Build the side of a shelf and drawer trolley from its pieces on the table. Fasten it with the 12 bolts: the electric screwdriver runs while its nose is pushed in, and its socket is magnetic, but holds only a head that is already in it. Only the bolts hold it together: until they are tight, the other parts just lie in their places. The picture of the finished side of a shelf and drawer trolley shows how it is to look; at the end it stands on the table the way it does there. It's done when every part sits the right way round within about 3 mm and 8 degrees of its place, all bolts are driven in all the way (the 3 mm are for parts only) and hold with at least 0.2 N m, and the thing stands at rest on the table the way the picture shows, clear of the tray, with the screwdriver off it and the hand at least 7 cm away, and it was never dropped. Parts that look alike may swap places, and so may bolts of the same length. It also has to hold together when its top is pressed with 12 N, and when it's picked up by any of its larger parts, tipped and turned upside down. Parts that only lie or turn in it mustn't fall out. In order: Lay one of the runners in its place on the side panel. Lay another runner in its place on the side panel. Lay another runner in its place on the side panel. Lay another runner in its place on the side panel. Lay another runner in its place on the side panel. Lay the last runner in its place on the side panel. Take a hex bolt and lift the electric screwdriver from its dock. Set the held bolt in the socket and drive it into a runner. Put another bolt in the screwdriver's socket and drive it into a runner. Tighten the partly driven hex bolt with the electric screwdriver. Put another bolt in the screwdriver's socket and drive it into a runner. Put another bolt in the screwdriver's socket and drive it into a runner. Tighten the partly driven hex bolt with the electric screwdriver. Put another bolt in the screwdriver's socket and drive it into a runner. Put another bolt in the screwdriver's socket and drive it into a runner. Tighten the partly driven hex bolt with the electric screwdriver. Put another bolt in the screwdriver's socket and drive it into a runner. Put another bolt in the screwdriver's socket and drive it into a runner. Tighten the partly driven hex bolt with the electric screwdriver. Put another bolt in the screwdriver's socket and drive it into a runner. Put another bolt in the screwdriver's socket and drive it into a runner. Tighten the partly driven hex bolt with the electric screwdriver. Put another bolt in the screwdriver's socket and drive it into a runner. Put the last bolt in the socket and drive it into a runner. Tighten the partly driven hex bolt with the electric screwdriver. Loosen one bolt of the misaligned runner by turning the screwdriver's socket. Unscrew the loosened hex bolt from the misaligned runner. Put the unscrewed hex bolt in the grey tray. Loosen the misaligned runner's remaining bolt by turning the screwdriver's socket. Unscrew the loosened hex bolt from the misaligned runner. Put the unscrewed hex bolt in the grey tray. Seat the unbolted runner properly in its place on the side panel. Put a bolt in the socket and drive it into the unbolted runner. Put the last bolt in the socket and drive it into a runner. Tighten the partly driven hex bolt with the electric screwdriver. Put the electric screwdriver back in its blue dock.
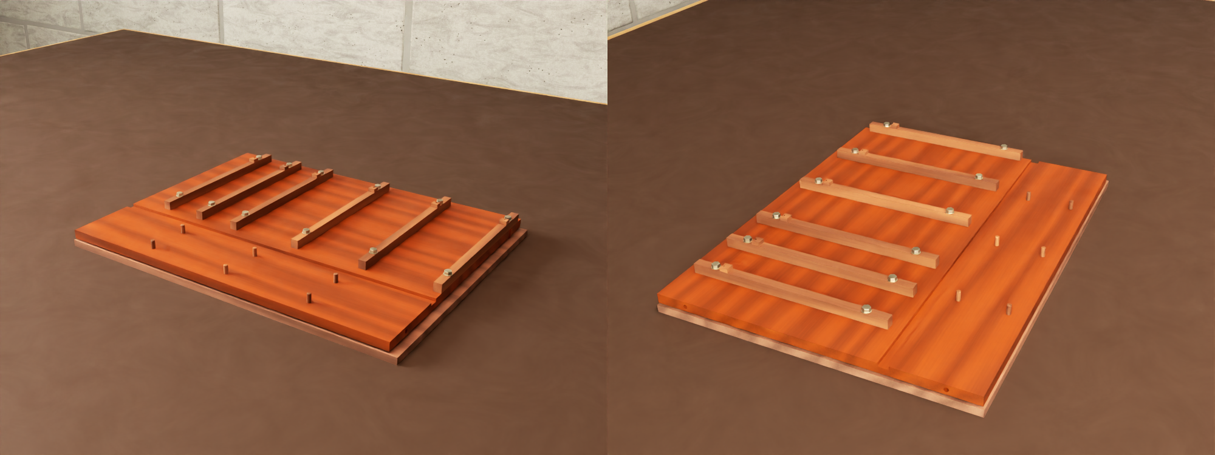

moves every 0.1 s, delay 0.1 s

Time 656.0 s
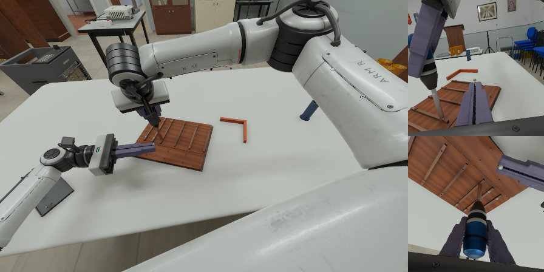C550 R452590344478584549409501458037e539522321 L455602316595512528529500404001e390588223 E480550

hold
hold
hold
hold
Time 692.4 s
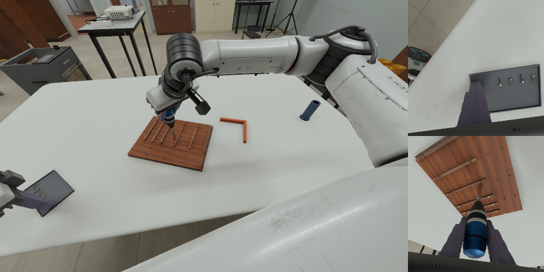C550 R466587342461584538431500428037e565531325 L375622275500600499414500552000e372559199 E480550

R502500498 L494501504
R499501497e499496500 L494501504
R498501498 L497500505500500500514
R499501500 L501497509500500501511
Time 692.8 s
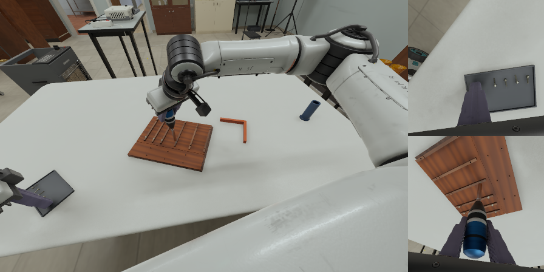C550 R466588341461584538431501428037e565531325 L372623277500600499414501552000e372560200 E480550

R500500502 L502496510
hold
R500499500
hold
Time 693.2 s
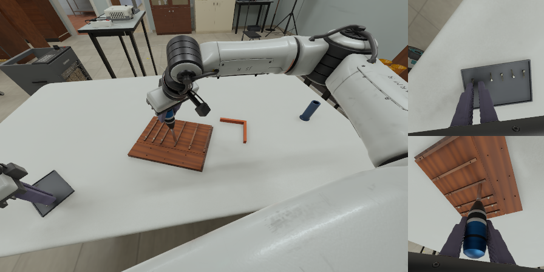C550 R466589341461584537431500428037e565531325 L373622280499600499414500552011e372561203 E480550

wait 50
L501500500
R500500499 L502502500500501500500
R500501499 L504505499
R501503498 L504507498500501499500
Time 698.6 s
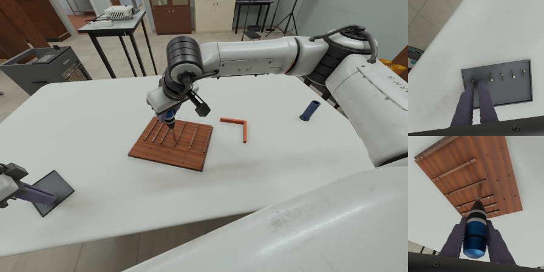C550 R466589341461584538431501428037e565531325 L373622280499600499415500552011e372561203 E480550

R501503498 L502507499500501500489
R500501499 L500505500
R499500500
R499500502
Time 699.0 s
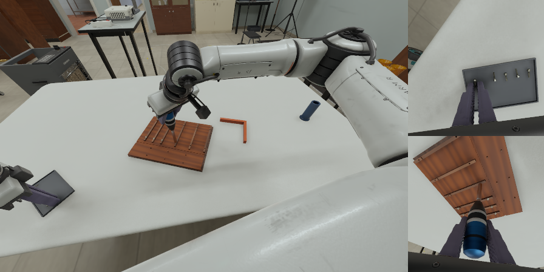C550 R466590341461584538431501428037e565532325 L374624279499600499415500553001e373562203 E480550

R500500503
R502500501
R503500498
R500500497
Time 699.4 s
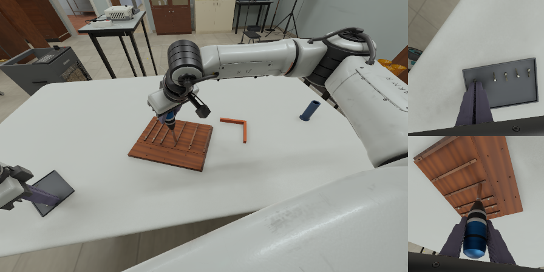C550 R467590341461584538431500428037e565532325 L374624279499600499415500553001e373562203 E480550

R497500498
R497500501 L500500500
R499500504 L500498500
R501501503 L499495500
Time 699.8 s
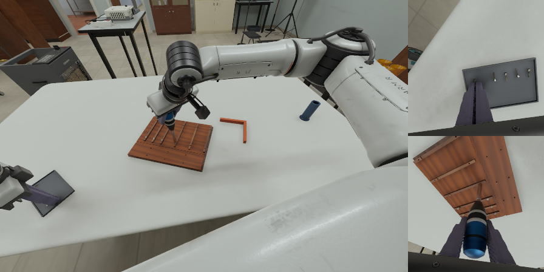C550 R466590341462584538431501428037e564532325 L374624279499600499415500553001e373562203 E480550

R502501500 L499491500
L500493500
hold
R500501499 L500500500
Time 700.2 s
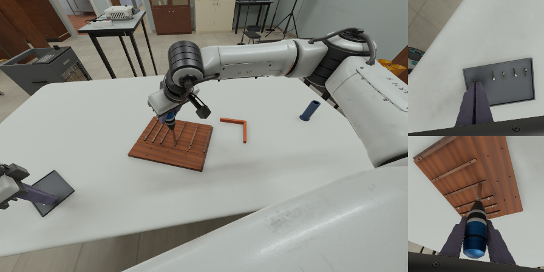C550 R466590341461584538431500428037e565532325 L374622279499600499415500553001e372561203 E480550

hold
hold
hold
hold
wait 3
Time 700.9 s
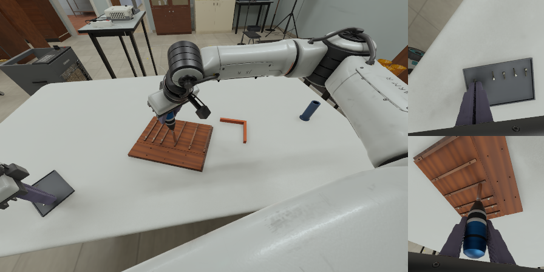C550 R466590341461584538431501428037e565532325 L374622279499600499415500553001e372561203 E480550

hold
hold
hold
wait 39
R501500499
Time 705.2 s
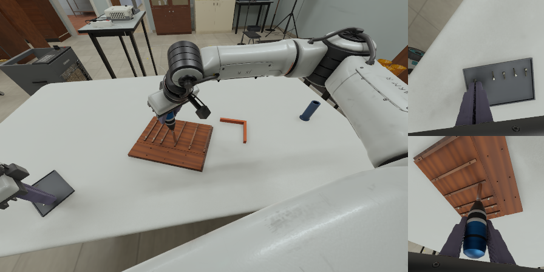C550 R466590341461584538431501428037e565532325 L374622279499600499415500553001e372561203 E480550

R500500499
R498499501
hold
R501500502
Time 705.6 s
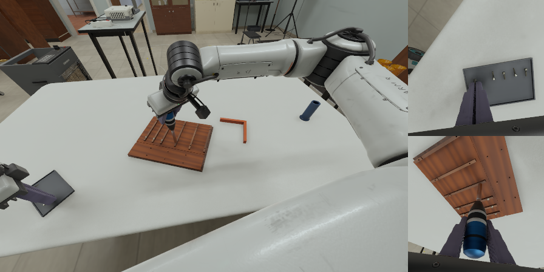C550 R466590341462584538431501428037e565532325 L374622279499600499415500553001e372561203 E480550

R502500500
R503500498
R501500498
R498500498
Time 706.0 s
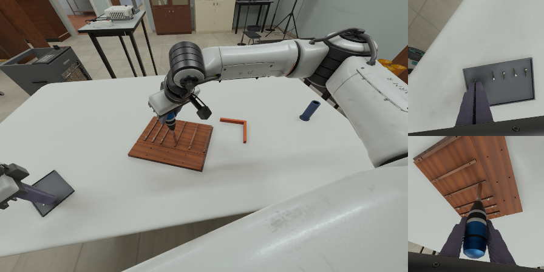C550 R467590341461584538431500428037e566532325 L374622279499600499415500553001e372561203 E480550

R497501500
R499501503
hold
R502501501
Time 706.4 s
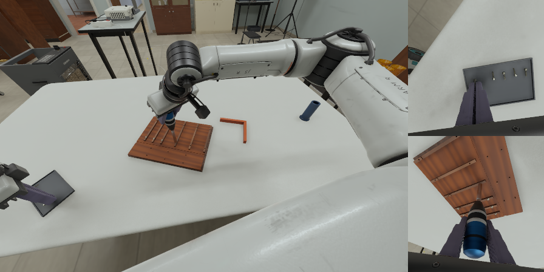C550 R466590341462585537431501428037e565532325 L374622279499600499415500553001e372561203 E480550

R502501499
R500500499
hold
hold
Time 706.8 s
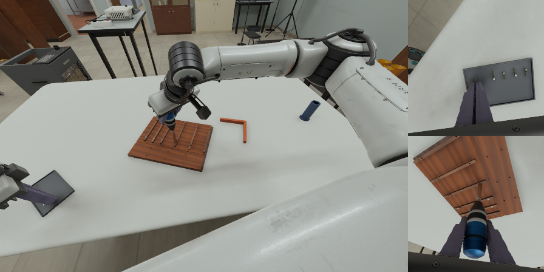C550 R467590341461584538431501428037e565532325 L374622279499600499415500553001e372561203 E480550

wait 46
R500501500 L500497500
R501503500 L500490501
R501505500 L502481502500498499500
R501506500 L507474504501495496500
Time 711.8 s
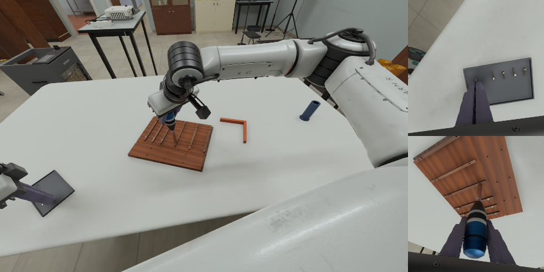C550 R467590341461584538431501428037e565532325 L374620279499600499415500553001e372560203 E480550

R500506501 L511474505501491494500
R500506501 L515485507501487492500
L519497509501485491500
R500505500 L520500509500485490500
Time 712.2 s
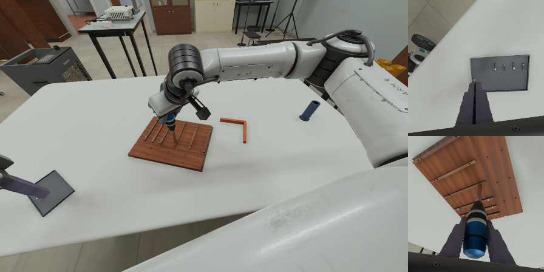C550 R466591341461584538431500428037e565533325 L378610282507600502409506541001e372559205 E480550

R500505500 L520500508500485490500e500502503
L520499508500485490500
L520498509499485490500
L519498510498485489500
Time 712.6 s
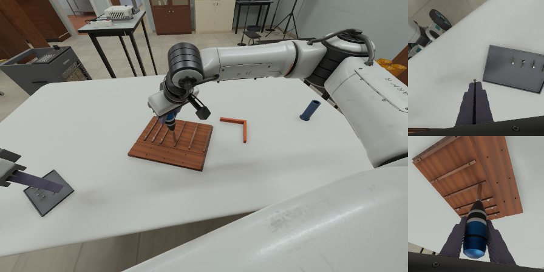C550 R466591341461584538431501428037e565532325 L387609285521598505404520519001e372560206 E480550

L519499510498485489500
L519498509498485490500
L519498509497485490500
L519498510497486489500
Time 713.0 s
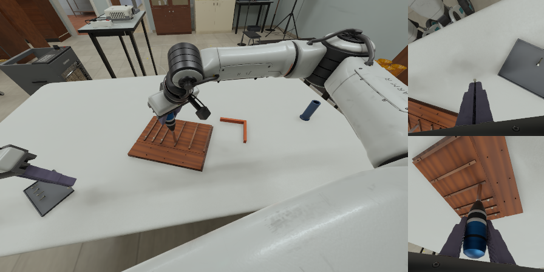C550 R466591341461584538431501428037e565532325 L395609289535593509407535496001e373563208 E480550

L518499509496486489500
R500505500 L518499509495486489500
L519498510495487489500
L520498510495487488500
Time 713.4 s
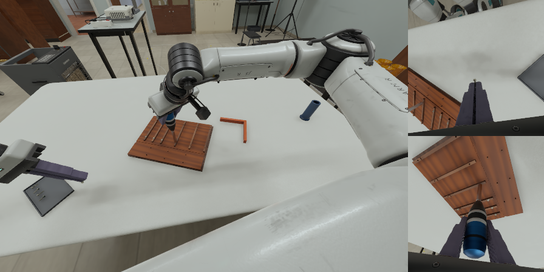C550 R466591341461584538431501428037e565532325 L403608293548587513417549474001e374566210 E480550

L520499509494487488500
L520499508494487489500
L520497508494488489500
L519497508493488488500
